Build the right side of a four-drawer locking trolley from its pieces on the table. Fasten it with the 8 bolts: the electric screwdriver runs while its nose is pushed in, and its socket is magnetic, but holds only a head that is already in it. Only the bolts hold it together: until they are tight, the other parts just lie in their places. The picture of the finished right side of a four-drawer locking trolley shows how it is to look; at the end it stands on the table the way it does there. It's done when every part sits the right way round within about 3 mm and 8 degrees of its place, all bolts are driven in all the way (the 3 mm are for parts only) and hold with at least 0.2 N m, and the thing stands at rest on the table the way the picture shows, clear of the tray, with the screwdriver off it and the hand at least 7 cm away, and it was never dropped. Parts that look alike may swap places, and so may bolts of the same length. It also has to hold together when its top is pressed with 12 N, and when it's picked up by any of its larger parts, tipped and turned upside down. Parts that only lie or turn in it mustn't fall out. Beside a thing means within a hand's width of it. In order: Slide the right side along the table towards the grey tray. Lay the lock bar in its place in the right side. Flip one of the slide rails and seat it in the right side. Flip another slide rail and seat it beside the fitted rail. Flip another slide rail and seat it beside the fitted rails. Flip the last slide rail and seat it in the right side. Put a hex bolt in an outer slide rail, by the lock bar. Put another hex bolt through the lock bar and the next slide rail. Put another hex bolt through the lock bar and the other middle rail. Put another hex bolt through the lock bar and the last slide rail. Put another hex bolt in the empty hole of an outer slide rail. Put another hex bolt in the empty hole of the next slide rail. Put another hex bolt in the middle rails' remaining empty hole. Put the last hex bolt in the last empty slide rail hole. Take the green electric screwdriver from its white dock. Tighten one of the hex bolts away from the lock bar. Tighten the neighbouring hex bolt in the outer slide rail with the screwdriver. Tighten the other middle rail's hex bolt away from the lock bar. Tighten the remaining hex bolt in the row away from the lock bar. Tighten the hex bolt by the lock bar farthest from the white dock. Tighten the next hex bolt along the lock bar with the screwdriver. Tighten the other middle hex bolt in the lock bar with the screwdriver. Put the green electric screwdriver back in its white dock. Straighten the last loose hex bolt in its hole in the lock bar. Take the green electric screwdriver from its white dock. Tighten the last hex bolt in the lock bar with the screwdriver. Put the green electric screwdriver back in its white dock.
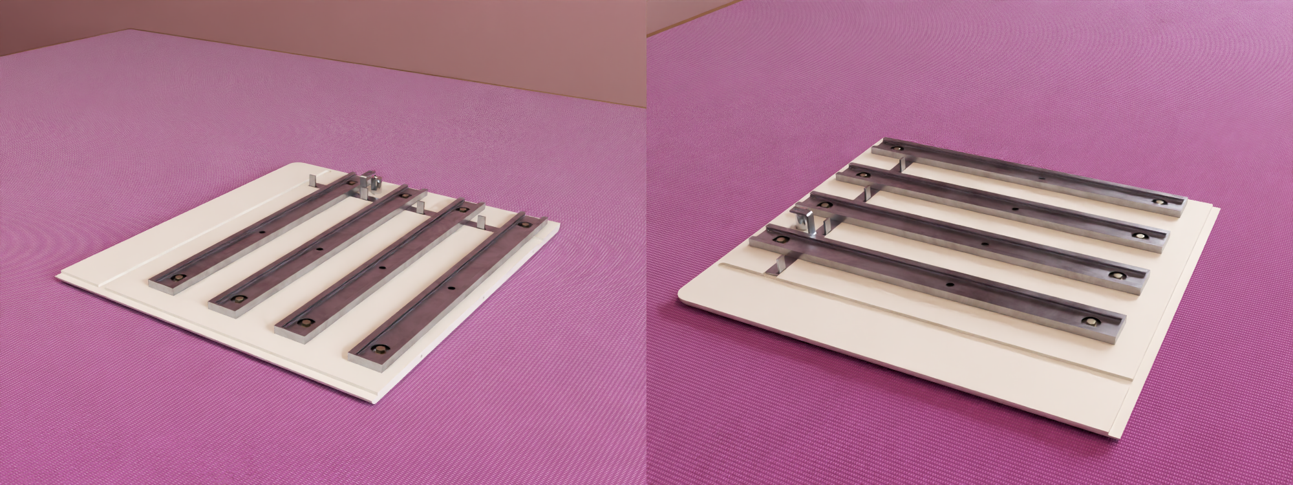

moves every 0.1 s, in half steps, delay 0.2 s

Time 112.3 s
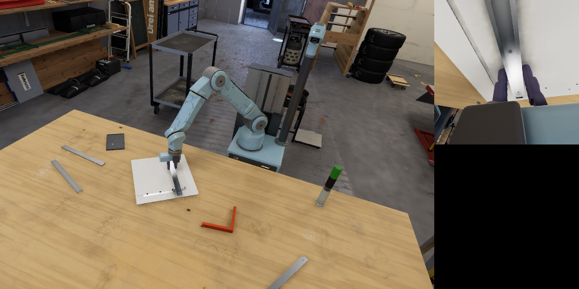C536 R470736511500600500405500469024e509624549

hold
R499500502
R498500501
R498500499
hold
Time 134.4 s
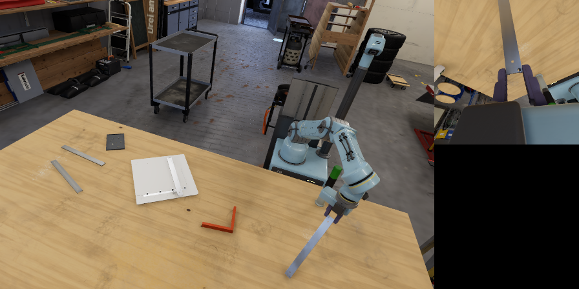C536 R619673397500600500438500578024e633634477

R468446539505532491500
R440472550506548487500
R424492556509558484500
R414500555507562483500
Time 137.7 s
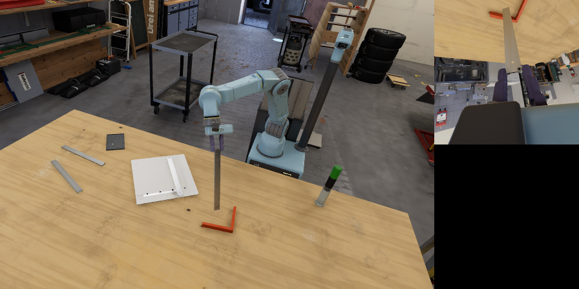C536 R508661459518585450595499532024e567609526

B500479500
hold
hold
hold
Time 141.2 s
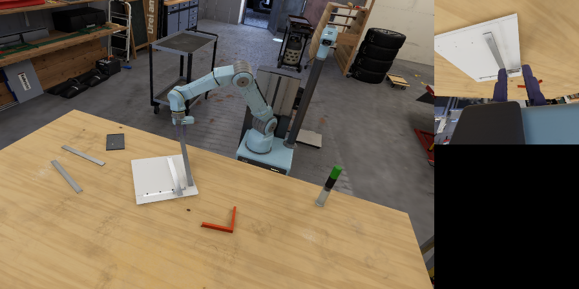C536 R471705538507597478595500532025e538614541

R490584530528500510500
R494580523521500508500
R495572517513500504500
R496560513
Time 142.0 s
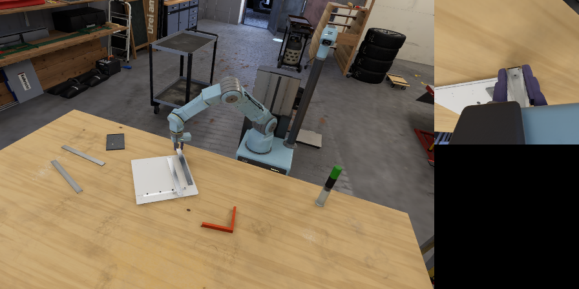C536 R468735547501600500595499532024e527629530

hold
hold
R500504500
hold
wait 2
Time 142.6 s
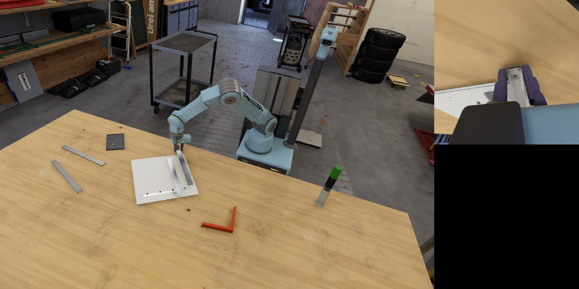C536 R468736547501600500595499532024e526630530

R500504500499500502515
R500504500499500502509
hold
hold
R500498500
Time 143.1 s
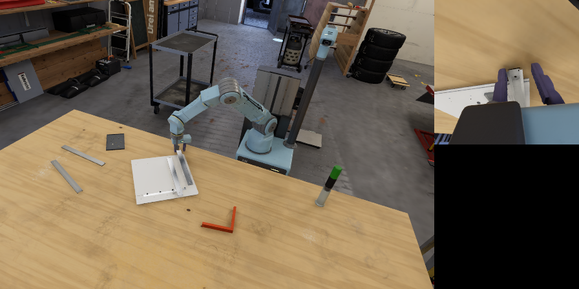C536 R468736547500600499595500532034e526630530

R498494499
R496484499
R499468498
R501456498500500500506
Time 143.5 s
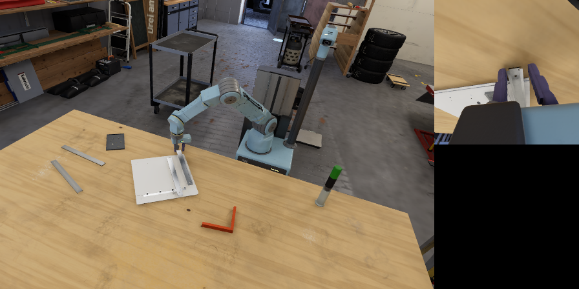C536 R468735547500600499595500532033e527629531

R501458498
R498470499
R498484499501500498497
hold
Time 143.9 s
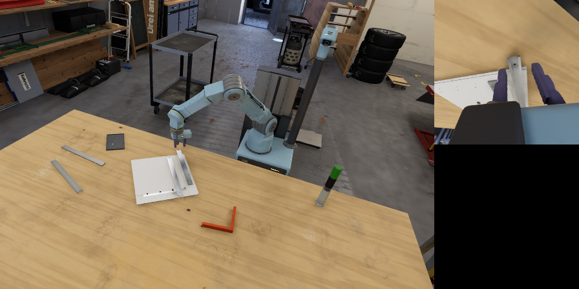C536 R468727547500600499595500532039e530625531

hold
hold
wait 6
R502500494500500500514
R506500479
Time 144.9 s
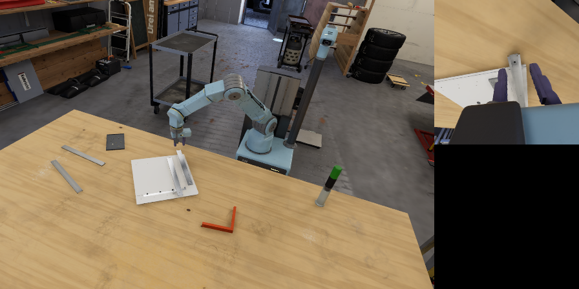C536 R468726547501600500595499532036e531625531

R510500457498500499500
R515502431494500498500
R518502414492500498500
R520502404492500498500
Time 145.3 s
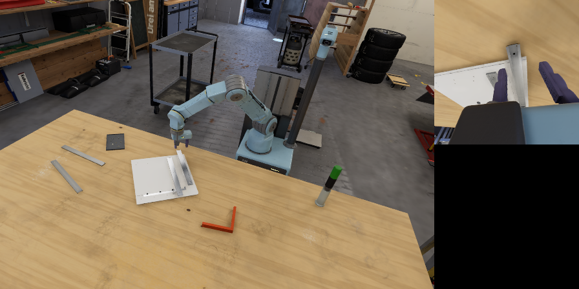C536 R470726538501600498595500532050e533625528

R524500399492498498500
R528500400492498498500
R525500401492500498500
R522500406492500498500
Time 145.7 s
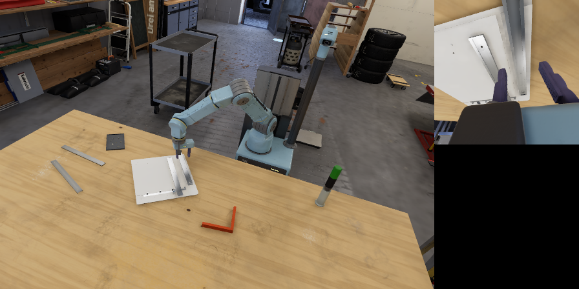C536 R475726516503600492595500532050e539626520

R519500416492500498500e521514469
R515500440494500498500
R508500463
R502500484498500499500
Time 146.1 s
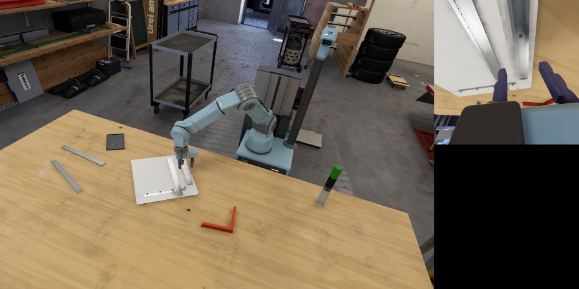C536 R479726498504599487595500532050e544629514

hold
hold
hold
hold
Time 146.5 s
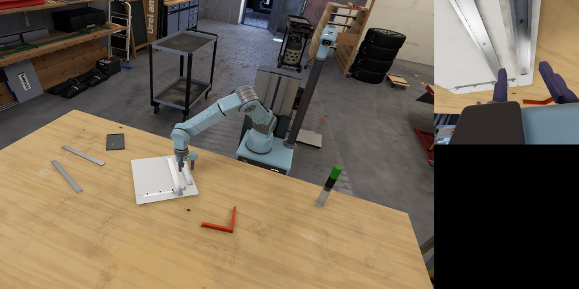C536 R480726496505599486595500532050e544629513

R500500500
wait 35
R503504505502500501486
R504514514508500502500
R509524521513500504500
R512530524517500507500
R511530522515500506500
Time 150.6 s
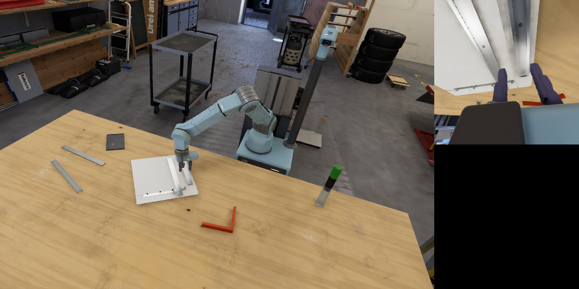C536 R480728498504599490595500532036e545630511

R506524514510500503500
R502518507
R501518502
R500516500
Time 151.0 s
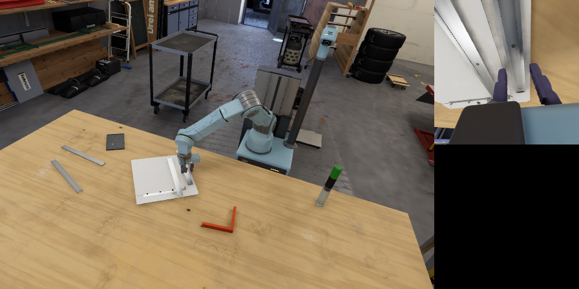C536 R482734502500600499595500532036e546633508

R500508500
hold
R500502500
hold
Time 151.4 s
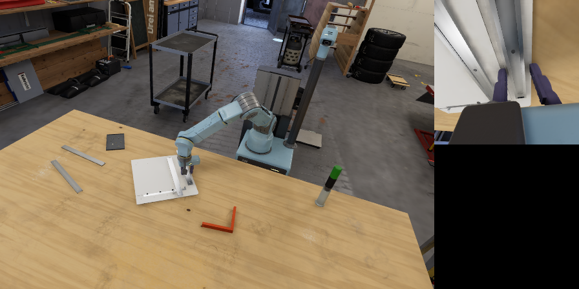C536 R482736502500600499595500532036e546634508

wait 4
R502502499
hold
R501502498500500500490
R501496498500500500490
R501502498500500500469
hold
R499502502
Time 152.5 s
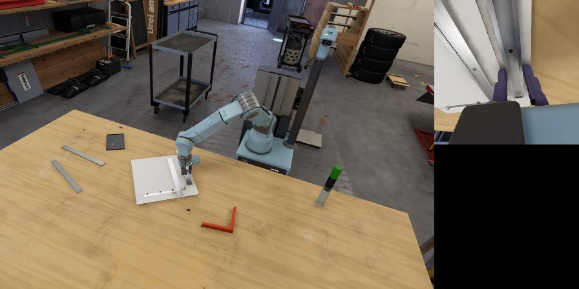C536 R483736502500600500595500532024e546634507

hold
hold
R499490502
R499470502
R498444501500492500500
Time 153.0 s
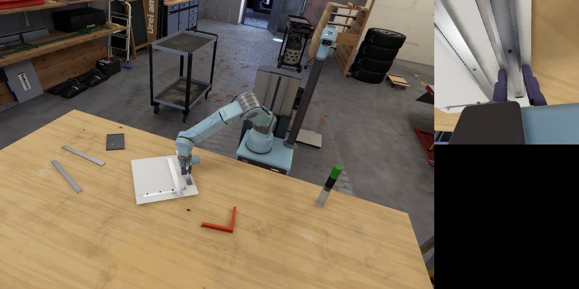C536 R483735502501600500595500532024e546633508

R494430498502480501500
R488440499502462501500
R483466501500444500500
R480488505500436500500
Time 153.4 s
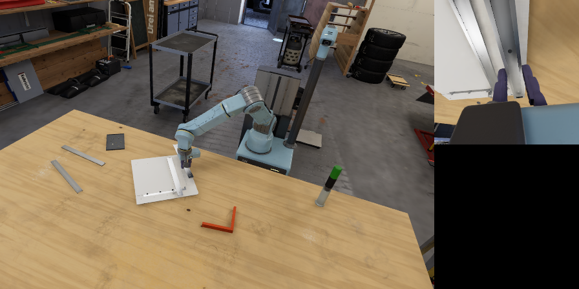C536 R481723502500600500588500547024e549627513

R481496503500436500500
R481500503500434500500
R481500503500436500500
R482500503500434500500
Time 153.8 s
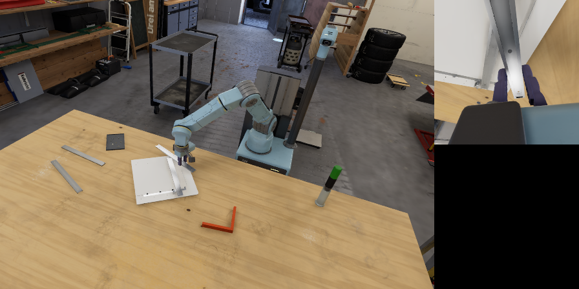C536 R477721503501600500555500583024e543625519

R482502503502434501500
R482502505501436502500
R482500503499434502500
R480500505500434500500
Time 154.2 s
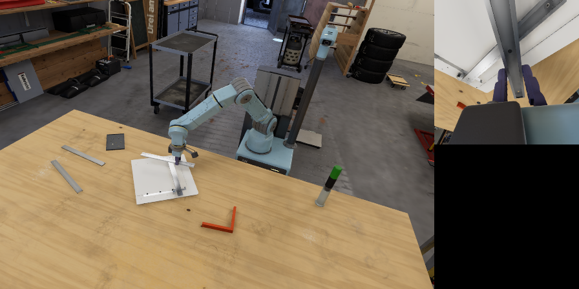C536 R473722504500600500508500600024e537625524

R480500505500434500500
R481500503500436500500
R482500503500436500500
R481502503499434502500
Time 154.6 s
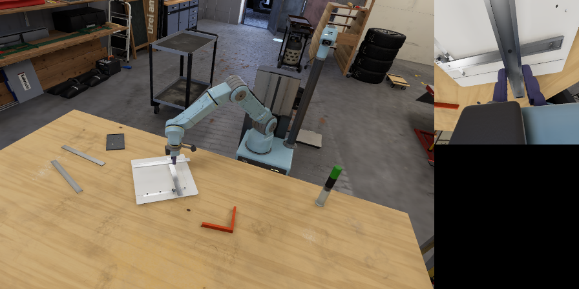C536 R468722505500600500459500591024e532625529

R481500503499436502500
R480498505500436500500
R480500505500434500500
R480502505499436502500
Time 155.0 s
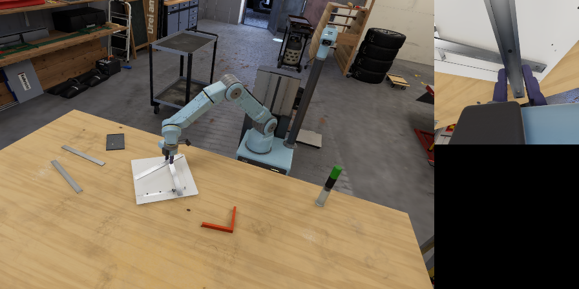C536 R465722505500600500423500564024e528626533

R481500503499434502500
R481500503500434500500
R479500502500436500500
R482504503500440500500
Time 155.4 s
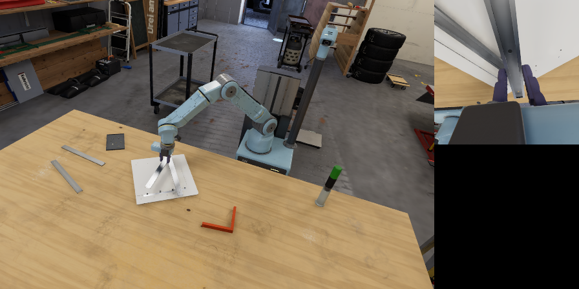C536 R460722506500600501401500513024e522629539

R487510503498450499500
R491518502498464499500
R493526502499478502500
R498530499499488502500
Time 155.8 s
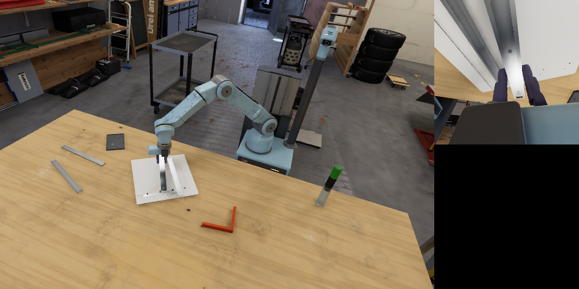C536 R457725507500600500403500474024e517632542

R498530499498494499500
R498528499
R500526500
R502518501
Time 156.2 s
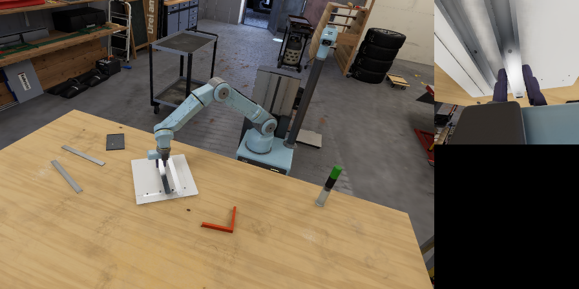C536 R456731507500600500405500468024e515635542

hold
hold
hold
R500500500
hold
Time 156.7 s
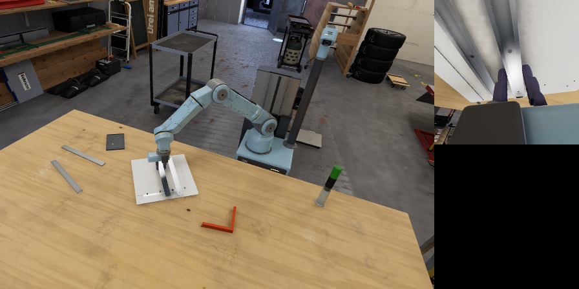C536 R456734507500600500405500468024e514636542

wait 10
R500502500
R500504500
R499506502
R499508502
R500508500
hold
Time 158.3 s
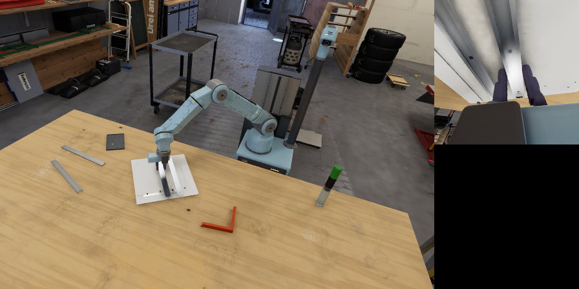C536 R456735507500600500405500468024e513637542

R500504500
R498504499
R500502500
hold
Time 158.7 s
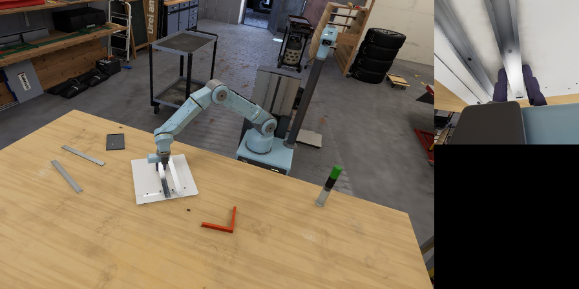C536 R456736507500600499405499468024e513637542

R502500501
R503500503
R503502503
R501502502
R499502502501498498500
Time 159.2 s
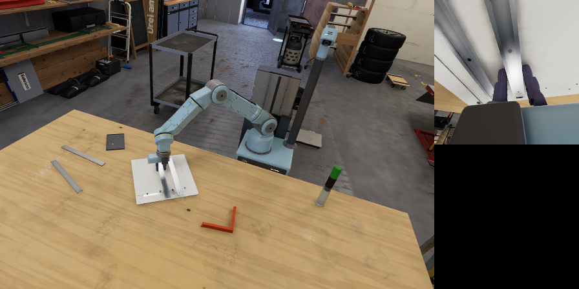C536 R456736507499600499405499469024e513637542

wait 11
R502502501
R505500504
R504500501
R502500501
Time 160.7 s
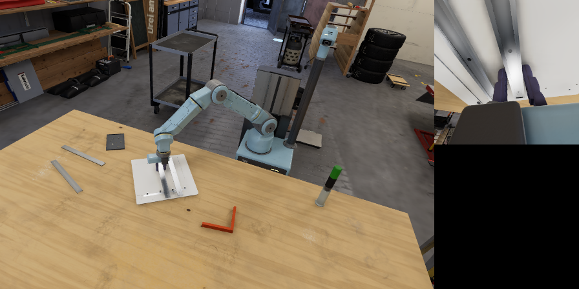C536 R456736507500600499405499468024e513637542

R498500499
R496500499
R494500498
R492500498
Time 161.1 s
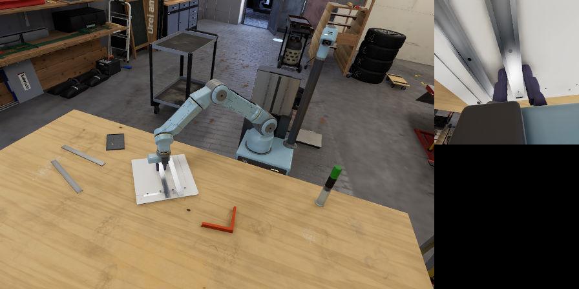C536 R456736507500600499405500468024e513637542

R494500498
R500500500
hold
R500502500
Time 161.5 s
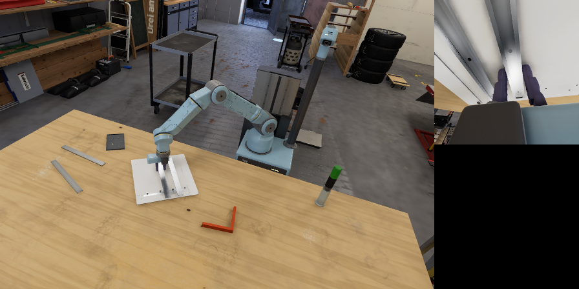C536 R456736507500600499405500468024e513637542

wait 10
R502502499
R506500500
hold
R502500499
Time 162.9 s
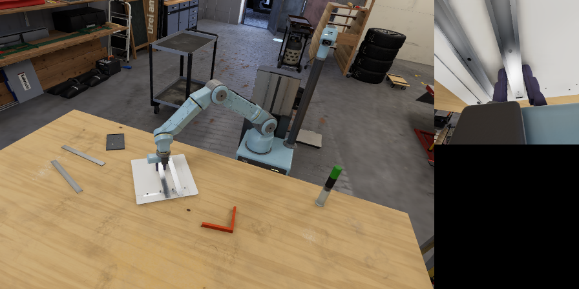C536 R456736507500600499405499468024e513637542

R499500498
hold
R497500497
R495498496
